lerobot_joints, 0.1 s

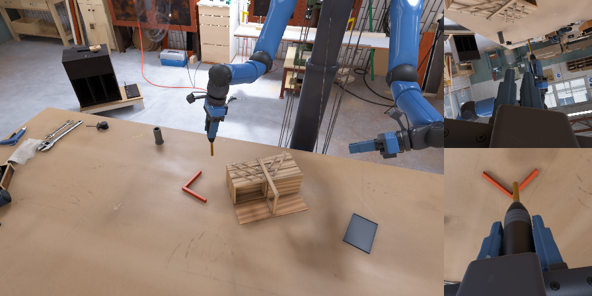R joints 16 35 76 -7 -102 -143, 632 -406 329, 11 -16 -98, 82 57 0, 36. L joints 7 37 57 63 -102 62, 632 90 358, -4 -88 -47, 88 -25 40, 10. Torso joints 841. Base. Camera 1379 -141 948, -72 -21 -67, -27 96 -1
{"right_j1.pos": 16.4, "right_j2.pos": 35.2, "right_j3.pos": 75.7, "right_j4.pos": -6.9, "right_j5.pos": -102.0, "right_j6.pos": -143.3, "right_grip.pos": 38, "left_j1.pos": 7.4, "left_j2.pos": 36.9, "left_j3.pos": 57.3, "left_j4.pos": 62.6, "left_j5.pos": -101.5, "left_j6.pos": 62.0, "left_grip.pos": 10, "t1.pos": 840.9, "forward.pos": 0.0, "left.pos": 0.0, "turn_left.pos": 0.0}

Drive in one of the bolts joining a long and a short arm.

{"right_j1.pos": 12.1, "right_j2.pos": 32.4, "right_j3.pos": 77.3, "right_j4.pos": -7.3, "right_j5.pos": -101.4, "right_j6.pos": -139.1, "right_grip.pos": 0, "left_j1.pos": 7.5, "left_j2.pos": 36.8, "left_j3.pos": 57.6, "left_j4.pos": 62.6, "left_j5.pos": -101.6, "left_j6.pos": 62.1, "left_grip.pos": 11, "t1.pos": 841.0, "forward.pos": -0.1, "left.pos": -0.1, "turn_left.pos": 0.0}
